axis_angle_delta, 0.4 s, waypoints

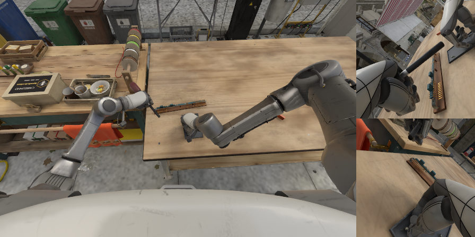R 471 -45 6, 0 1 -100, 86 51 0, 0, tips 19 45 123, 20 57 123, 7 47 77, -11 44 69. L 587 151 70, 41 -22 -88, -42 81 -40, 0, tips 23 -68 113, 22 -45 68, 6 -43 69, -10 -41 63. Base. Head 0 58. Camera 124 1 682, 53 0 -85, 0 -100 0

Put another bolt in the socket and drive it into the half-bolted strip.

right position: 0.0 0.0 0.7; rotation: -0.85 0.47 -0.24 0.1; thumb: 0.1 0.7 -0.3; index: 0.1 -0.6 -0.2; middle: 0.0 0.0 -0.4; ring: 0.0 0.0 -0.5
left position: 0.0 0.0 0.1; rotation: 0.99 -0.15 -0.01 0.2; thumb: 0.1 -0.3 -0.2; index: 0.0 0.1 0.0; middle: 0.0 -0.3 -0.3; ring: -0.1 -0.2 -0.2
base: 0.0 0.0 0.0
